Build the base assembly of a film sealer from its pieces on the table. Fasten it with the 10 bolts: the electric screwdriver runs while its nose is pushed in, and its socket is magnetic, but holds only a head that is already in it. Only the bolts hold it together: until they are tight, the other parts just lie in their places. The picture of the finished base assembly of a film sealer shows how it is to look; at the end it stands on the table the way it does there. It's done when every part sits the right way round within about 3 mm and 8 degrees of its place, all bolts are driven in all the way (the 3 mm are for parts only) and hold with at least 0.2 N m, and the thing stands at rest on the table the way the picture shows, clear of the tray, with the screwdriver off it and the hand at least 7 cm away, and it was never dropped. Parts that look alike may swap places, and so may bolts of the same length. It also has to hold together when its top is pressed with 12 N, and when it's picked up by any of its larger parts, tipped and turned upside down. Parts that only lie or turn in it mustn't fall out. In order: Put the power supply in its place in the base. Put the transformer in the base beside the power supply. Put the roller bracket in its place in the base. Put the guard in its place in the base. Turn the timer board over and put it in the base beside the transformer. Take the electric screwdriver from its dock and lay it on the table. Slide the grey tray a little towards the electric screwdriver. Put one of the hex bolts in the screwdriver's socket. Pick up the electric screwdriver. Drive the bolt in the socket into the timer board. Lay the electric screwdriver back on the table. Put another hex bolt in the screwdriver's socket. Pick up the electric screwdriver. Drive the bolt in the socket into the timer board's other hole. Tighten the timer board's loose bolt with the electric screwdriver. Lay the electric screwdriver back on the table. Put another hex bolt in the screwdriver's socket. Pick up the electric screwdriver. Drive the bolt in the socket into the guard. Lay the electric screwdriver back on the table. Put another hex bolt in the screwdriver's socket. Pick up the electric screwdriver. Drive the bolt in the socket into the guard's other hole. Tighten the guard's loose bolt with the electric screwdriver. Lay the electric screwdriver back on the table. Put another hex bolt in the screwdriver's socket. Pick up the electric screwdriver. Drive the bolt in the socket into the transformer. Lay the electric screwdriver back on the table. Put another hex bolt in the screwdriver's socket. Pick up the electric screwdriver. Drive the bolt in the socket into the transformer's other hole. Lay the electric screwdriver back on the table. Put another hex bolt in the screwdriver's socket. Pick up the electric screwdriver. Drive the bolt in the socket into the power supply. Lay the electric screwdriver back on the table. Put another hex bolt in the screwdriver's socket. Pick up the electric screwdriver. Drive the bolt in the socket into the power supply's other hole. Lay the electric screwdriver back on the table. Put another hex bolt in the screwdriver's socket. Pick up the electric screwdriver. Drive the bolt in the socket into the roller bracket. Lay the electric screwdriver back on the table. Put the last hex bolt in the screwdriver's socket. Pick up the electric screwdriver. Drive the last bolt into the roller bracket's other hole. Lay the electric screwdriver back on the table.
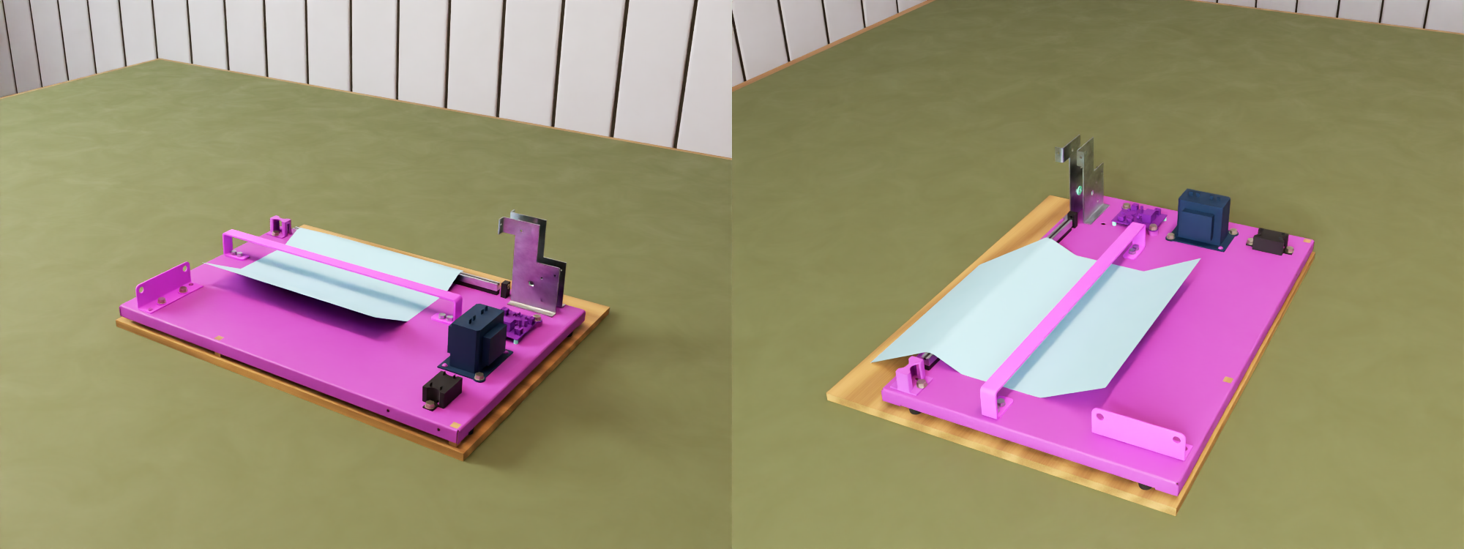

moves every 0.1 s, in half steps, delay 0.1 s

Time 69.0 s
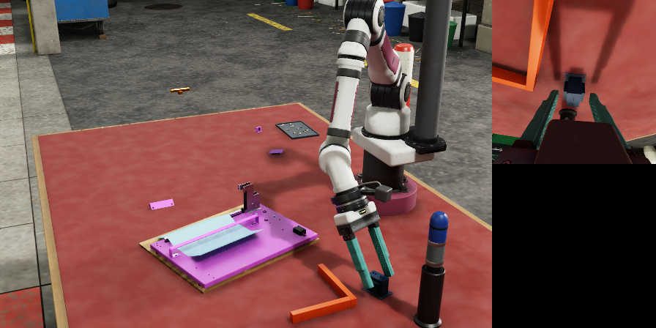C523 R563668504533587462575500566051

R500510500
R500508500
hold
hold
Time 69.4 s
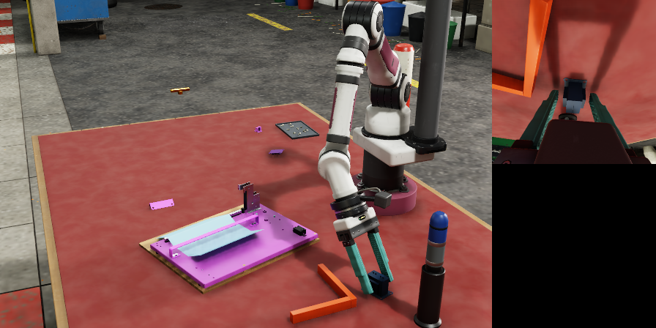C523 R563671504533587462575500566051

hold
R500500500500500500460
R500500500500500500460
R500500500500500500460
R500500500500500500465
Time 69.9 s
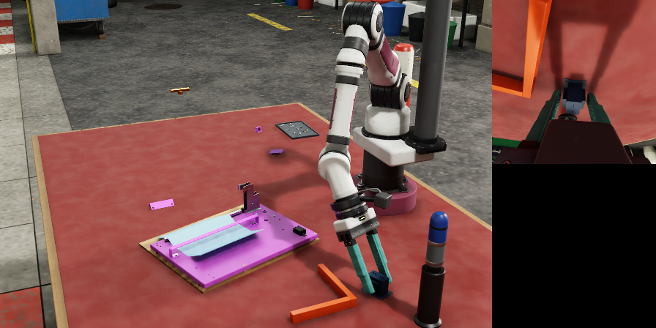C523 R563671504533587462575500566032

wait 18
R498498500
R498494500
R498488502
R495480505
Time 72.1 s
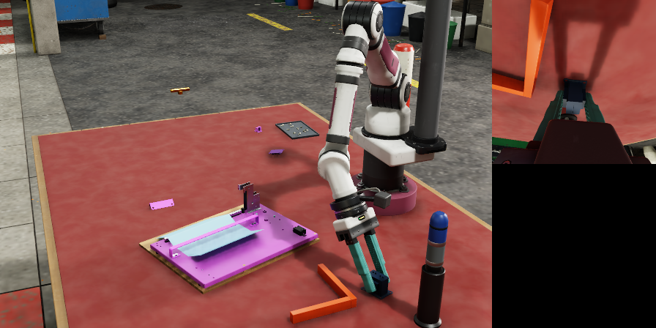C523 R562670504533587462575500566032

R487474512
R475472523
R462472535
R451474547
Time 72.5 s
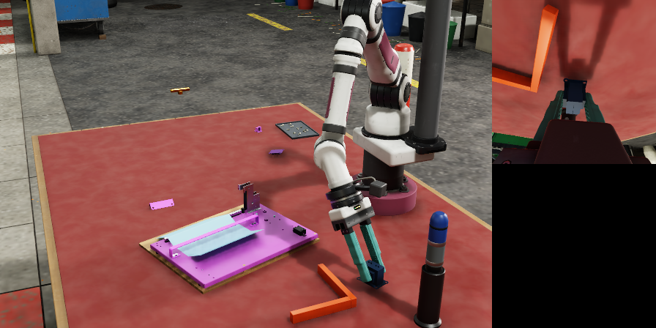C523 R558664508533586462575500566032

R441478559502502500500
R436482571
R433484578
R436486581502500500500
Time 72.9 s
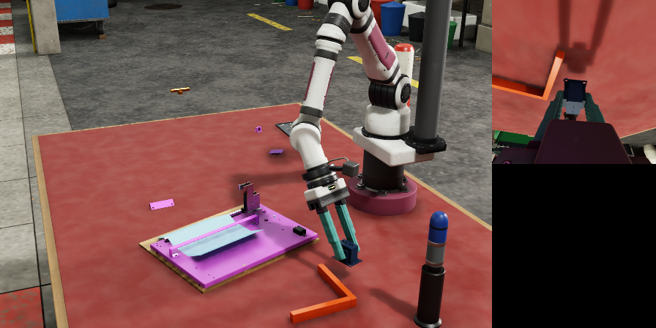C523 R546659521533586461576500565032

R440486582
R444488582502500500500
R446492583
R448498585
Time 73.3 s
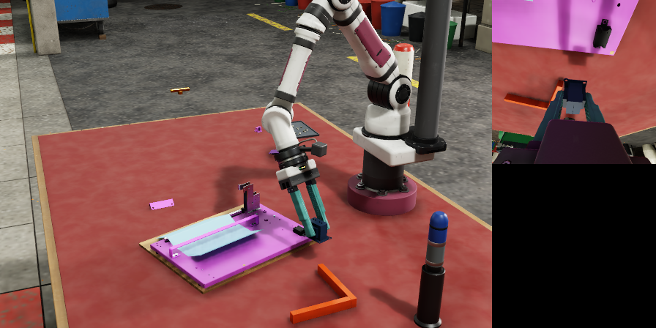C523 R533656538533586461576500565032

R448502583504502501500
R453504578
R461508570
R470516557
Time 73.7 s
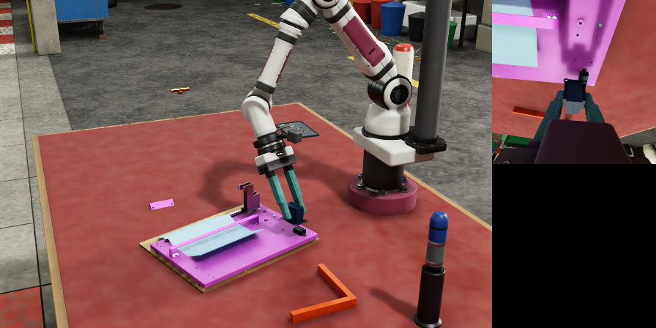C523 R523656555532586461577500564032

R477522542
R487522526
R493520513
R499514504
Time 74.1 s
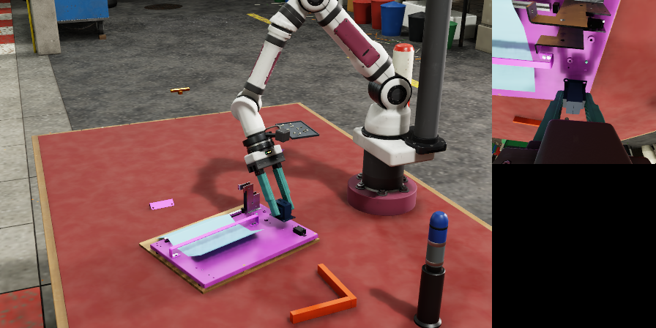C523 R519661563532587462577499564032

R500508500
R500504500
hold
hold
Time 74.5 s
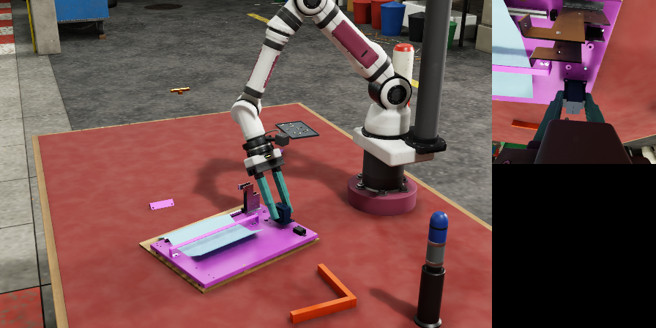C523 R519662563532587462577500564032

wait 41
R500502500
R500504500
R500508500498500500500
R500510500
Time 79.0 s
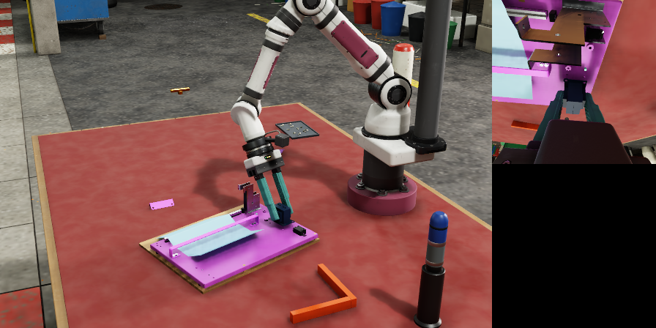C523 R519663563532586462577500564032

R498510500
R498508500
hold
R500502500500500502500
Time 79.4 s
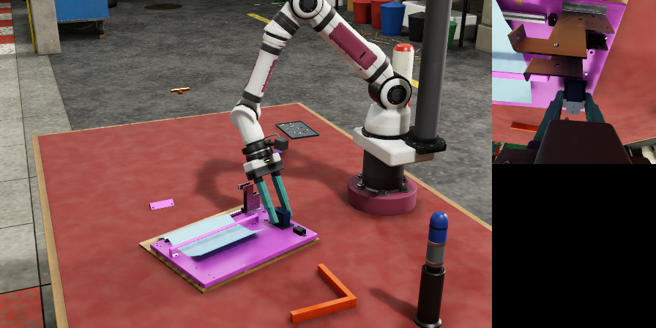C523 R519665563532586461577500564032

hold
hold
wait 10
R500498500
R502498500
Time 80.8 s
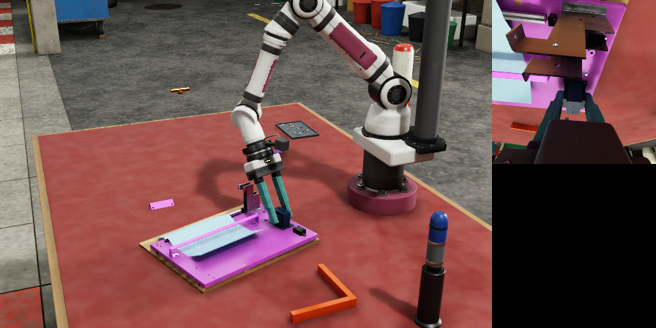C523 R519665563532587461577501564032

hold
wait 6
R500500502
hold
hold
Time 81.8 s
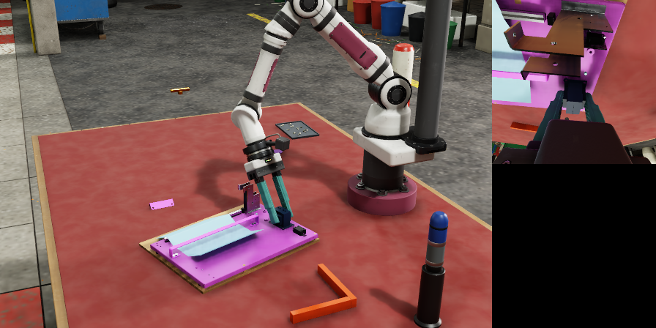C523 R519665563532587461577501564032

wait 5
R498500500
R498502500
R500504500
hold
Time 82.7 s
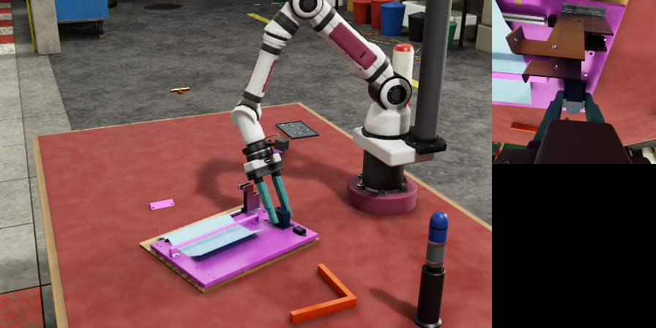C523 R519665563532586461577501564032

R500502500
hold
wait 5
R500500500500500500515
R500500500500500500508
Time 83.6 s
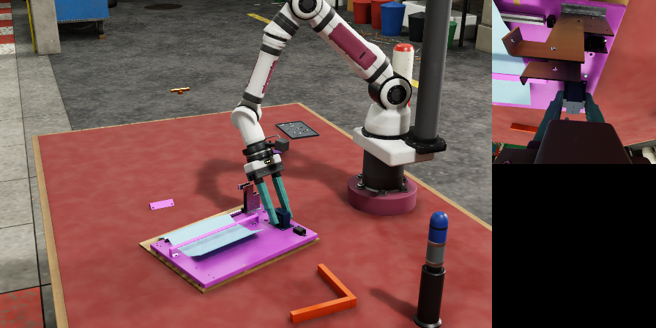C523 R519665563532586461577500564032

hold
hold
hold
hold
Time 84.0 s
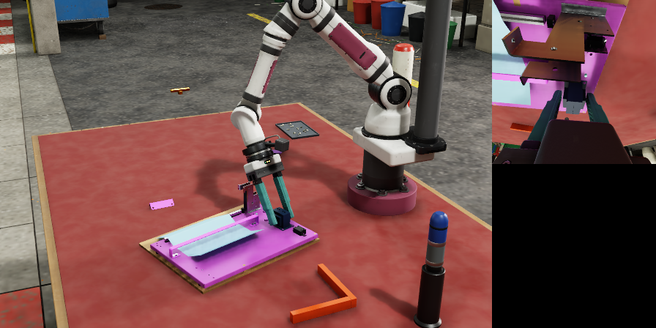C523 R519666563532586461577500564040

R500496500
R500490500
R500482500
R500474500
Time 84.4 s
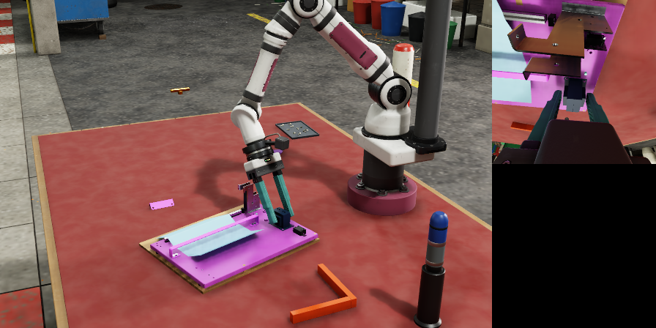C523 R519663563532587461577501564040

R500470502
R499470504
R500472502
R500480500
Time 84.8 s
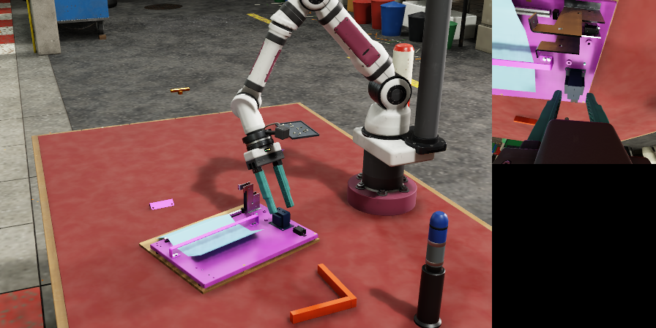C523 R519657564532587461577501564040

R498488498
hold
R500498500
hold
hold
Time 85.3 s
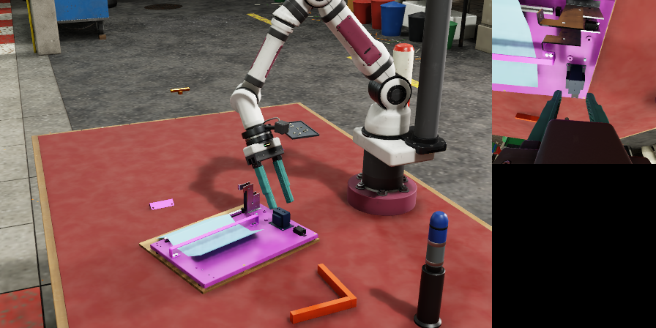C523 R519655564532586461577501564040

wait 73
R500500500500500500507
R496496501502502500500
R489490502502502500513
R476482505504502503500
